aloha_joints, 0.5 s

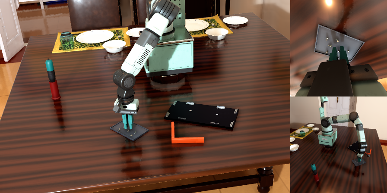R joints 1 71 -38 87 58 43 136, 487 -261 28, 0 0 -100, 35 94 0, 12. Camera 1885 -324 947, -87 9 -49, 14 99 -6
[0.021, 1.235, -0.661, 1.515, 1.006, 0.759, 2.371, 0.13]

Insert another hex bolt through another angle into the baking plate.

[0.041, 1.254, -0.636, 1.493, 0.994, 0.741, 2.287, 0.13]
